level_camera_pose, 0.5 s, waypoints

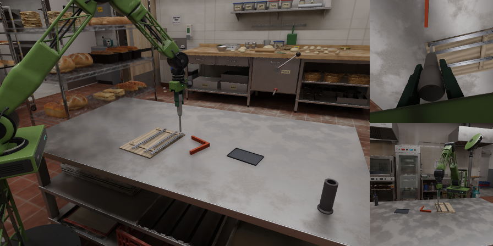R -41 415 1273, 0 100 0, -51 0 -86, 34. Base. Camera 601, -1 38 93, 100 3 0
R490604568500600500449500414034 B500500500

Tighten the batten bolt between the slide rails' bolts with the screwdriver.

R486602571500600500446500416010
